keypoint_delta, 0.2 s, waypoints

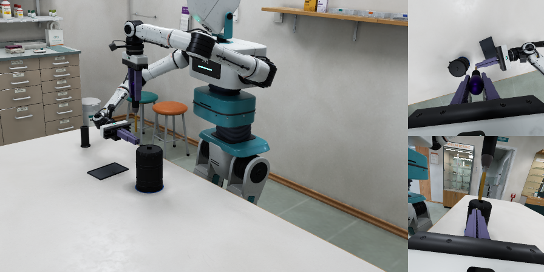R -256 647 1659, 70 7 -71, -71 0 -71, 2. L -253 455 1648, -1 100 0, -57 0 82, 35. Base. Camera 805, 1 35 94, 100 -4 0

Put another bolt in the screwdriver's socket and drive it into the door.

R500500500497500497503500503 L501502501519500472480500529 B500500500
